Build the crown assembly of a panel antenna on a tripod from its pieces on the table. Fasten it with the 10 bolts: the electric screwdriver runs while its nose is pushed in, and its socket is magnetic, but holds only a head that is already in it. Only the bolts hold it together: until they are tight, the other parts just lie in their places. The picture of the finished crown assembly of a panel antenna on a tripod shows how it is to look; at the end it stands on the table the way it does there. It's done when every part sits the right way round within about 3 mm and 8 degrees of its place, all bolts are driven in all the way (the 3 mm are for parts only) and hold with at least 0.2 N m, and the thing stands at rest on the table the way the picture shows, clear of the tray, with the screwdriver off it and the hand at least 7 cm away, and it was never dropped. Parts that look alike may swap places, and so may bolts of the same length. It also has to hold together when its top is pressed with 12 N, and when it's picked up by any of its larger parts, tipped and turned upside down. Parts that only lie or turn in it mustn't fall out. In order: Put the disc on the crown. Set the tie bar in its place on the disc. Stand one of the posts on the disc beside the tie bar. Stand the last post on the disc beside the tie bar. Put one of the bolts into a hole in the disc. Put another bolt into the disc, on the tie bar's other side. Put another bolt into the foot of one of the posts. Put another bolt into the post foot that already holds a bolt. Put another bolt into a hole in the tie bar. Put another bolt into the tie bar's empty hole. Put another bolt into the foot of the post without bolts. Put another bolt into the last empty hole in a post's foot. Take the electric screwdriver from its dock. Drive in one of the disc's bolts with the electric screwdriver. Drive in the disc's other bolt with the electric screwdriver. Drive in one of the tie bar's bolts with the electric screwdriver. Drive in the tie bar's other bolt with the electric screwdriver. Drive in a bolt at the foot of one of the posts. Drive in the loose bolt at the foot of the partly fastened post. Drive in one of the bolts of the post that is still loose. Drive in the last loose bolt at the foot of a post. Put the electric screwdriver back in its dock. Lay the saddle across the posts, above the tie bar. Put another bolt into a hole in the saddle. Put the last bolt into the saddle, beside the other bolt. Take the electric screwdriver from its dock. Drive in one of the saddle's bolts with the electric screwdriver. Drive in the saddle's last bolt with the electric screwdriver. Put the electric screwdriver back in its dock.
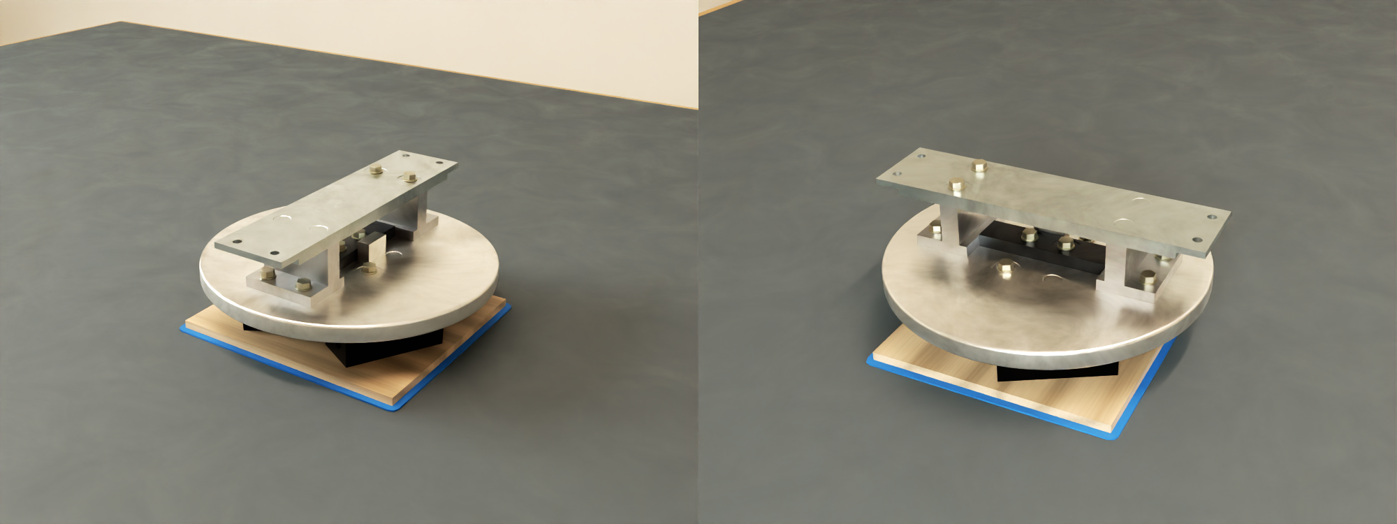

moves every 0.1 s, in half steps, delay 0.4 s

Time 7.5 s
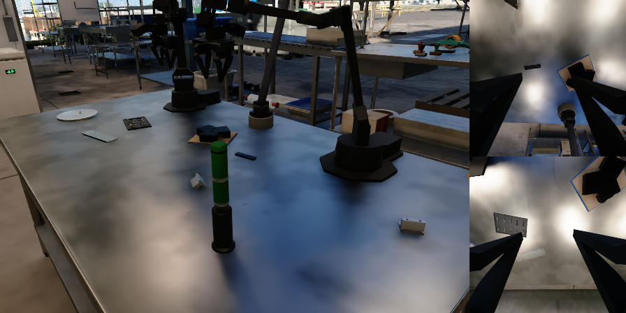C524 R436546566500600501564501423066 L483546496502600500437501577066

R500488500496500501500 L500486500501500504500
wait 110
R498490499 L502486501
R486494493496506499500 L504488509498502509500
R471498488496514499500 L507492523493504514500
R444506480496526499500 L512504549486508520500
R423512477496536499500 L517512570480514527500
R406514477494544499500 L521522588477520532500
R396516479494546499500 L525528597475524535500
R392516485494548499500 L529526596478526536500
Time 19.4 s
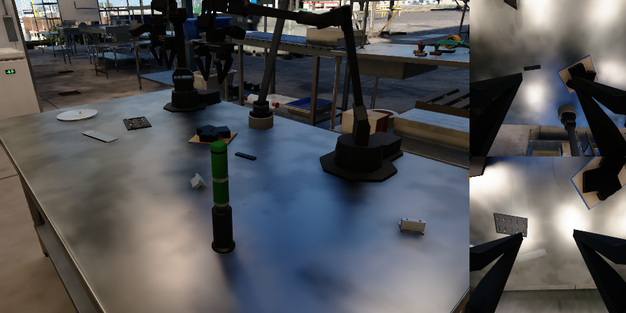C524 R434546565501600501561501421066 L483548498500600497437502578066

R389516489496548499500 L531524595482528537500
R388516496496548501500 L534518591486532538500
R387516502496548501500 L538514590489534540500
R385518509494548501500 L544512588492538537500
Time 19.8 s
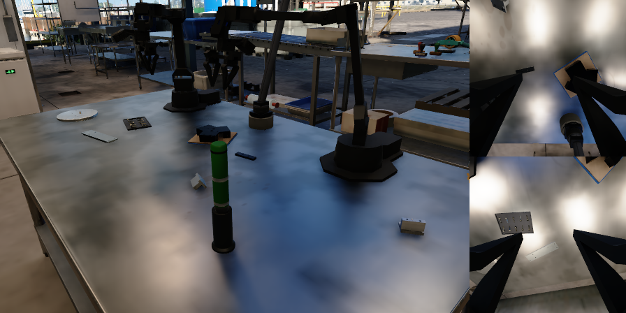C524 R419551562501600501541500409066 L486555512486598484445506583066

R384518513494548501500 L547510587496540536500
R383518518494548501500 L550508583500540533500
R384520523496548501500 L551504576501538531500
R384520530496548501500 L543498562502532524500
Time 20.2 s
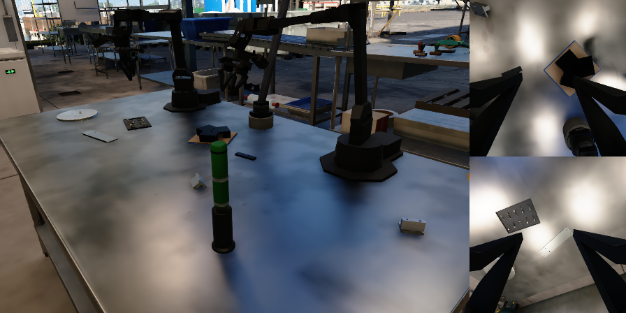C524 R402555562502600501514500401066 L492562528466591479459506591066

R386520537496548501500 L533492546502526518500
R385520544494548501500 L518486524505516513500
R388520549495548503500
R390522555495548503500
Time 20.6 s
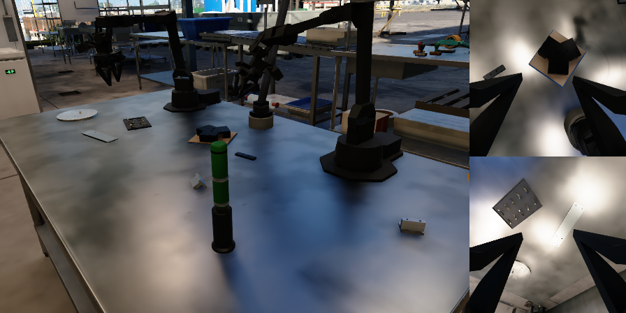C524 R383560566502600500487500401066 L500568541448584486479503598066

R391522561497548503500
R392522567497548503500
R396520572497548503500
R399520577495548503500
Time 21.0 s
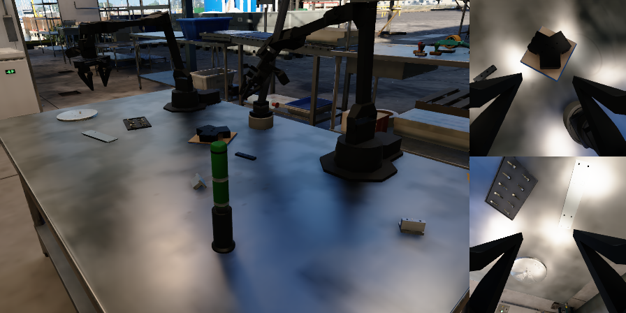C524 R365566574503600499461500408066 L504569546444582490487503599066

R402522581495548503500
R405522586497548503500
R409522592497548503500
R414522598497548503500
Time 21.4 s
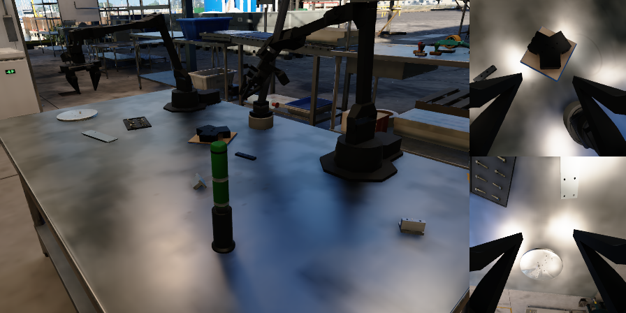C524 R349572585503600498437500422066 L504569546443582490487503599066

R418522604497548503500
R424520602497546505500
R434518596497542505500
R448512574497532505500
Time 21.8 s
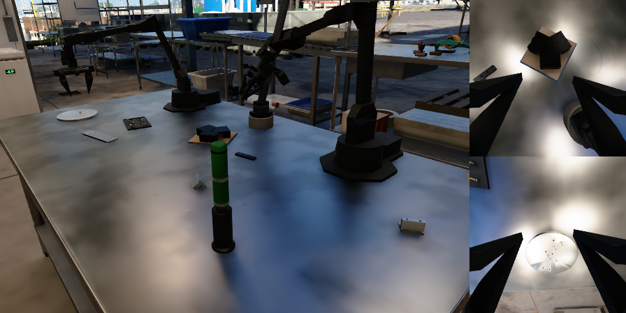C524 R335577600503600497419501442066 L504569546443582490487503599066

R463504552499524504500
R476496528
hold
hold
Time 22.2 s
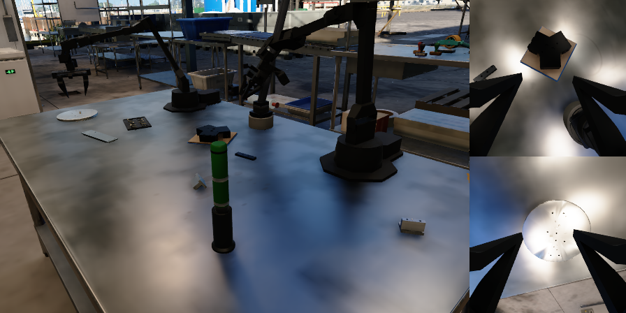C524 R324583617502600496406501465066 L504569546443582490487503599066

hold
hold
hold
hold
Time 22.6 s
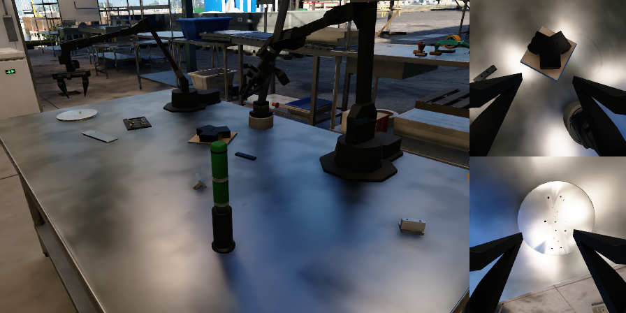C524 R321585622502600496404501472066 L504569546443582490487503599066

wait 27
R492486500497502505484
R490496502499500504500
R492512508499500504463
R491536514
R491558521
R489562523499500502500
R489554521
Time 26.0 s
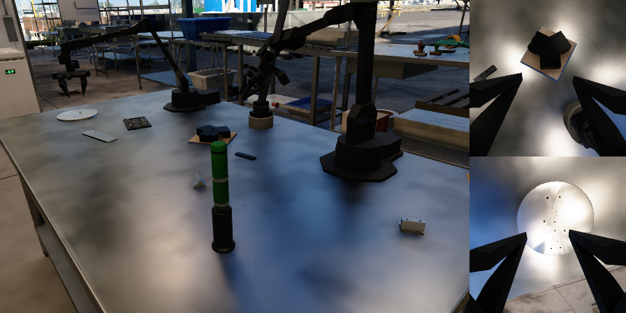C524 R321585622502600496404500472050 L504569546443582490487503599066

R491534514
R494516508
hold
L499476502
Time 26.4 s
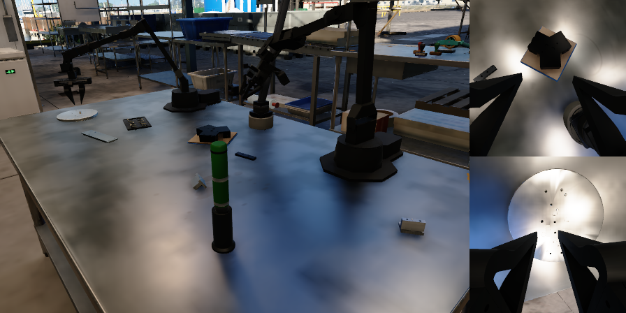C524 R320594625501600496404500471027 L504569546443582490487503599066

hold
hold
hold
hold
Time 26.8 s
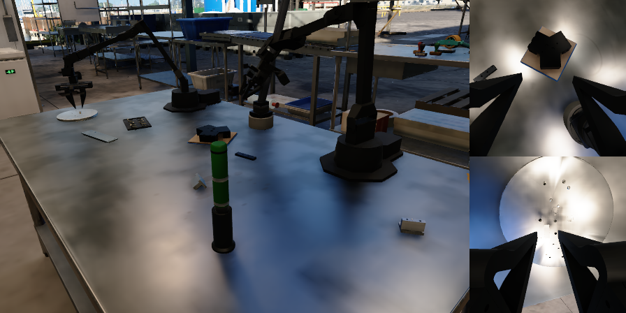C524 R319598626501600496404500472027 L504569545443582490487503599066

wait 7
R496492501
hold
hold
hold
hold
R496494501
R496500501
R496508501501500504500
R498516499
R500520498
R500520498
R499518496
hold
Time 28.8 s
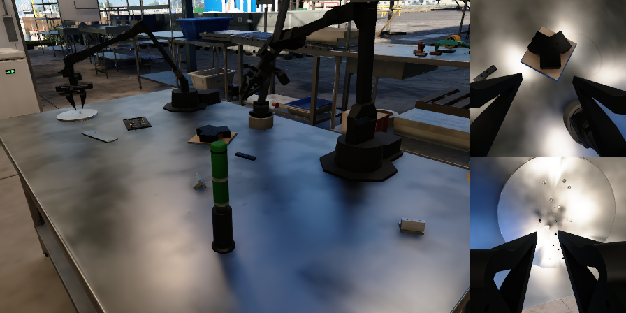C524 R319600626501600496404500472027 L504569545443582490487503599066

hold
hold
R498496499
hold
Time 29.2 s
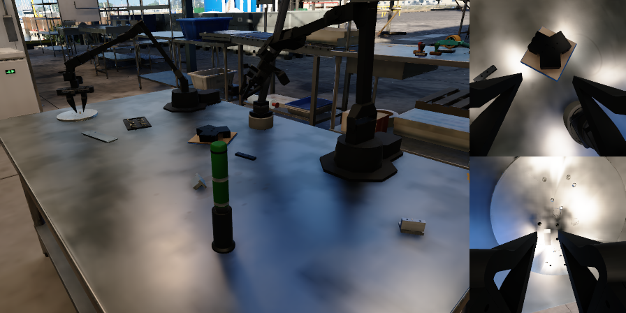C524 R319604626501600496404499472027 L504569545443582490487503599066

hold
hold
hold
hold
hold
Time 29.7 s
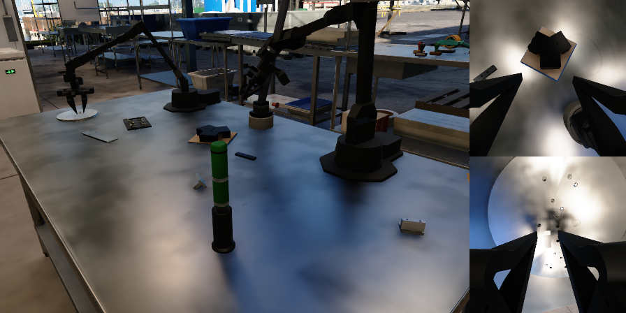C524 R320604626500600496404499472027 L504569545443582490487503599066

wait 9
R498492499500498502473
hold
hold
hold
hold
hold
hold
hold
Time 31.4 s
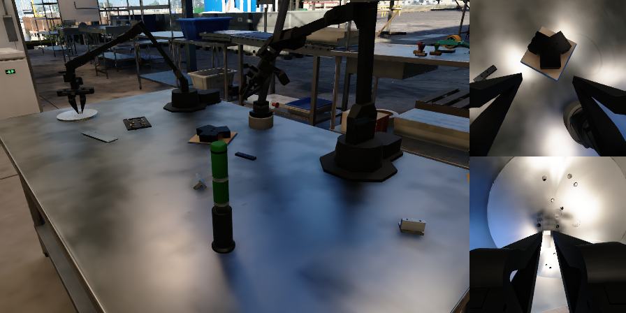C524 R319604626500600496404499472009 L504569545443582490487503599066

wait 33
R495480497499500504500
R489446496498500511500
R484416492497498513500
R488394482497494513500
R489382463496486517500
R496388431494476518500
R509408401496464517500
R524422377495456515500
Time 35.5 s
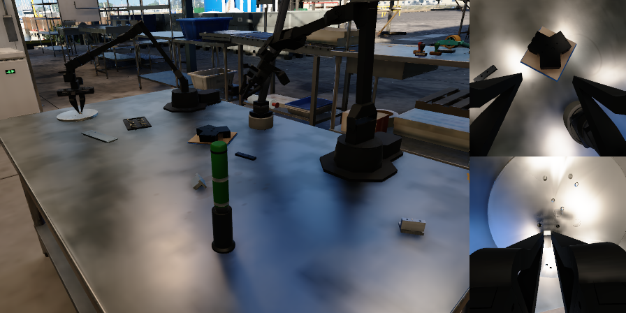C524 R320604626501600496404500472008 L504569545443582490487503599066

R536428364495452515500
R542430365494450516500
R545430370494450516500
R551430375491452514500
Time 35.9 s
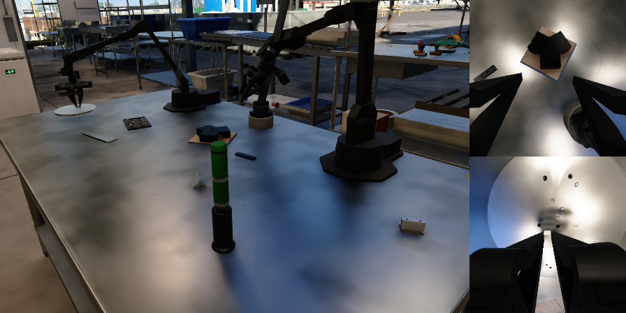C524 R322596620501600496407500462008 L504569545443582490487503599066

R556430380491452514500
R562430380491452514500
R567428383491452514500
R572428386491452512500
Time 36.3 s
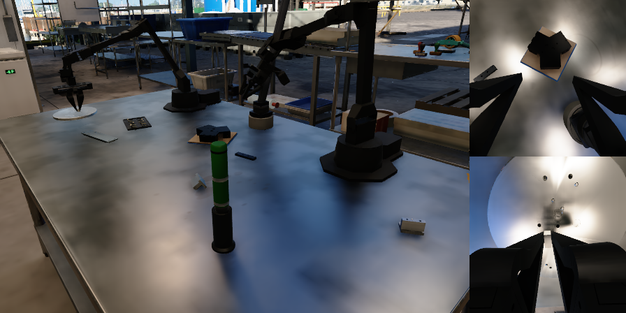C524 R330595600502600497422499438008 L504569545443582490487503599066

R575428390489452513500
R578430395489452513500
R583430398489452513500
R589430401488452511500
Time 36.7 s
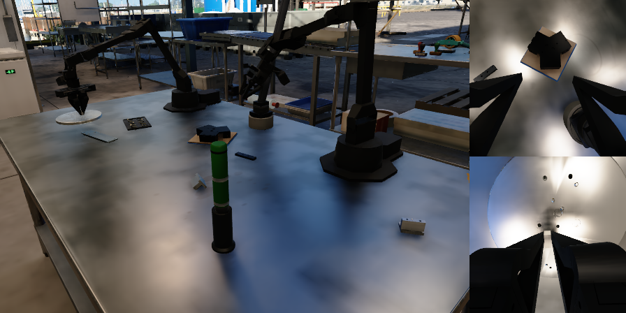C524 R342594582503600497441499419008 L504569545443582490487503599066

R594430404488452511500
R600430409486452510500
R605430413486452510500
R609430421486450510500
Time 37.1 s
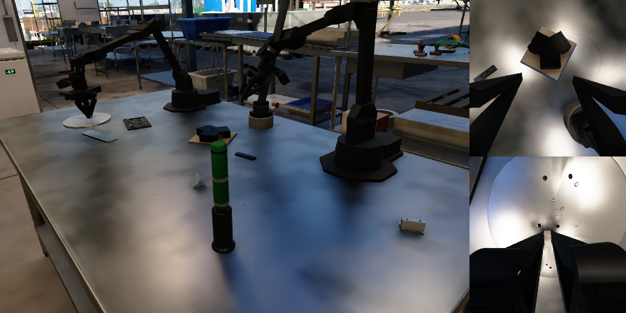C524 R357593567503600497466499406008 L504569545443582490487503599066

R612430424486452510500
R615430430485452508500
R617430437485452508500
R618430443485452506500
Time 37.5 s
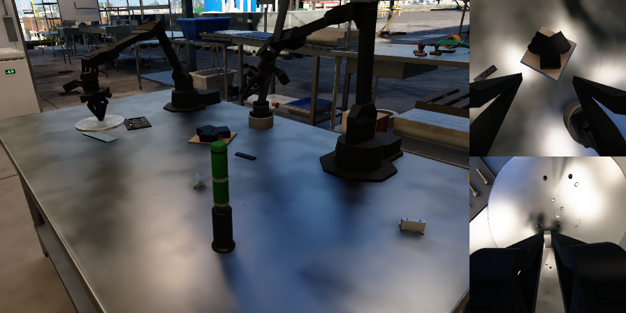C524 R374592554504600498493498400008 L504569545443582490487503599066

R621430449485452506500
R623432454484452504500
R626432458482450504500
R629432461482450504500
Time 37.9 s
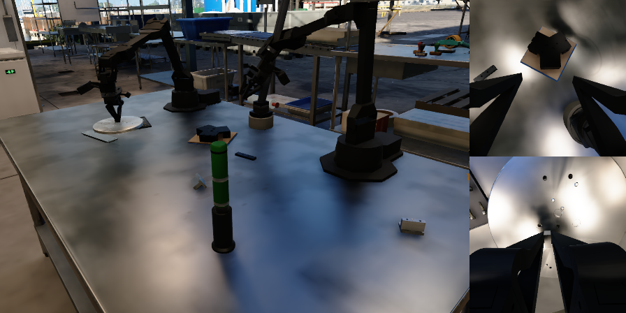C524 R393590544504600499520498402008 L504569545443582490487503599066

R630430469484452502500
R630432475484452502500
R630430484484452502500
R631430488484452500500
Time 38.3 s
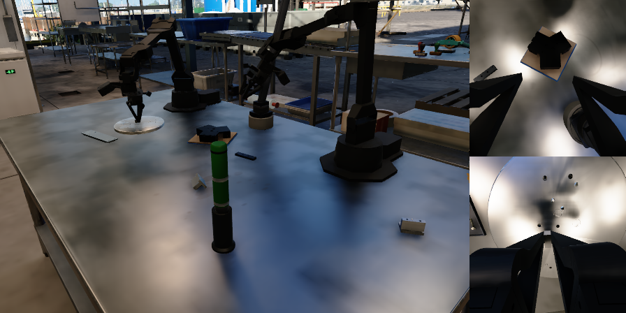C524 R413589539504600500546498411008 L504569545443582490487503599066

R632430495484452500500
R634432501484452500500
R633432507483452498500
R630434512483452498500
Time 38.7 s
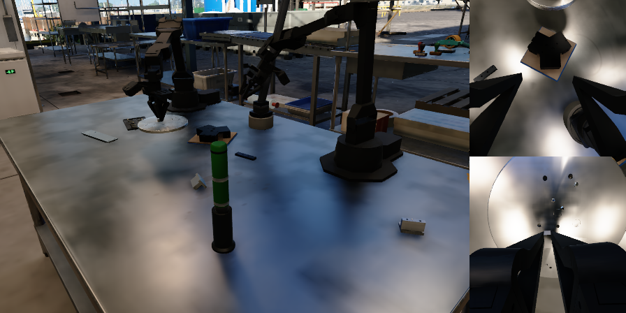C524 R435588537504600500569497428008 L504569545443582491487503599066

R619446517487456497500
R599476518491462498500
R574500515496472499500
R543514508496484499500
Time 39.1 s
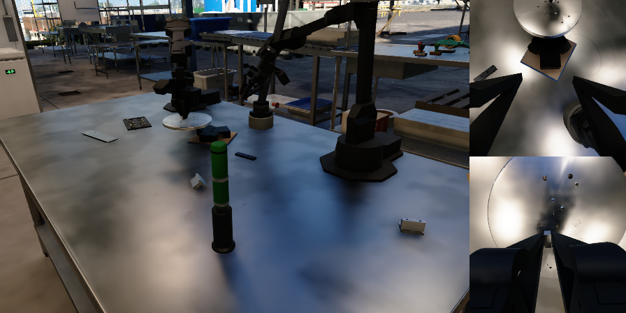C524 R456587538504600501586497449008 L504569545443582491487503599066

R521520501
R507510496
hold
hold
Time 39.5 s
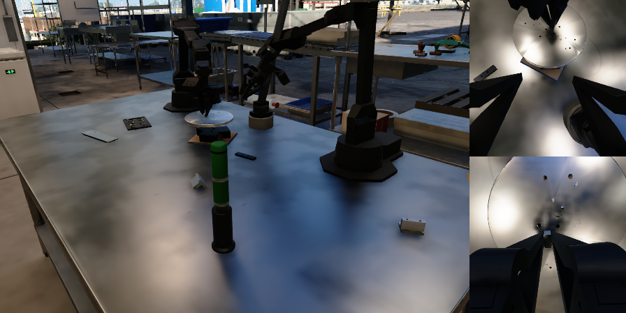C524 R473586542504600501596496471008 L504569545443582491487503599066

hold
hold
hold
hold
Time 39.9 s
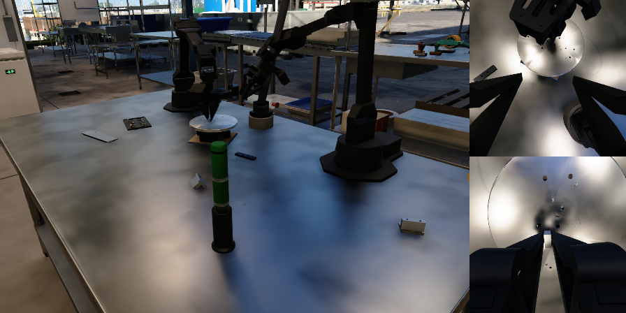C524 R476591543504600502596497473008 L504569545443582491487503599066

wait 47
R500484492
R498492490
R495500489493502497500
R493504489493502497500
R493500489
